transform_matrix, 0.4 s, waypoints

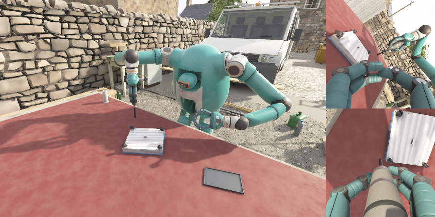R 463 -168 960, 2 1 -100, 71 71 2, 24, tips 0 -21 145, 12 21 146, -12 19 146. L 359 162 905, 46 -89 -1, -47 -25 84, 0, tips 0 5 130, 12 -4 130, -12 -4 131. Base. Camera 1048 486 1312, -72 -55 -43, -61 79 2
right matrix: -0.708 0.706 0.024 0.463 0.706 0.708 0.008 -0.168 -0.011 0.023 -1.000 0.960; gripper: 0.024; thumb: 0.000 -0.021 0.145; index: 0.012 0.021 0.146; middle: -0.012 0.019 0.146
left matrix: 0.749 -0.473 0.465 0.359 0.390 -0.253 -0.886 0.162 0.536 0.844 -0.005 0.905; gripper: 0.000; thumb: 0.000 0.005 0.130; index: 0.012 -0.004 0.130; middle: -0.012 -0.004 0.131
base: 0.000 0.000 0.000

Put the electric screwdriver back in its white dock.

right matrix: -0.760 0.649 0.016 0.436 0.649 0.760 0.005 -0.262 -0.009 0.014 -1.000 0.971; gripper: 0.009; thumb: 0.000 0.000 0.136; index: 0.012 0.000 0.138; middle: -0.012 0.005 0.141
left matrix: 0.748 -0.473 0.465 0.359 0.390 -0.253 -0.886 0.162 0.537 0.844 -0.005 0.906
